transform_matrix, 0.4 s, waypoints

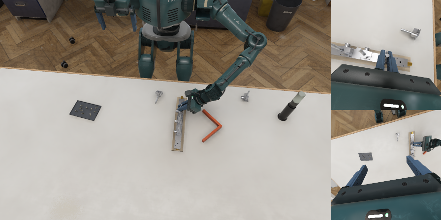R 402 -110 483, -1 0 -100, 0 100 0, 110. L 479 141 66, 1 -68 -73, -100 -1 -1, 8. Base. Camera 1078 169 1035, -51 -9 -86, -12 99 -3
right matrix: -1.000 -0.001 -0.008 0.402 -0.001 1.000 0.000 -0.110 0.008 0.000 -1.000 0.483; gripper: 0.110
left matrix: -0.004 -1.000 0.012 0.479 -0.731 -0.006 -0.682 0.141 0.682 -0.012 -0.731 0.066; gripper: 0.008
base: 0.000 0.000 0.000

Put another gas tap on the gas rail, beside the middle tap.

left matrix: -0.004 -1.000 0.012 0.479 -0.731 -0.006 -0.682 0.141 0.682 -0.012 -0.731 0.065; gripper: 0.022
